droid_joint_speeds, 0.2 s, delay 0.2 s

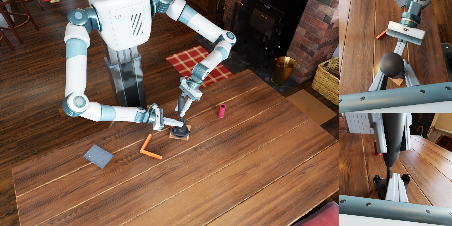R joints 61 28 -115 98 -49 -20 -67, 555 75 92, 39 82 -42, 90 -43 0, 0. L joints 54 41 -69 112 74 -67 -22, 539 77 187, 5 -49 -87, -100 -9 -1, 37. Torso joints 836. Base. Camera 1318 -409 1220, -58 31 -75, 49 87 -2

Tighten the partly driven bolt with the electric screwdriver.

[0.00, 0.00, 0.00, 0.00, 0.00, 0.00, 0.00, 1.00, 0.04, 0.01, 0.02, 0.03, 0.03, -0.04, 0.02, 1.00, 0.000, 0.000, 0.000, 0.00]
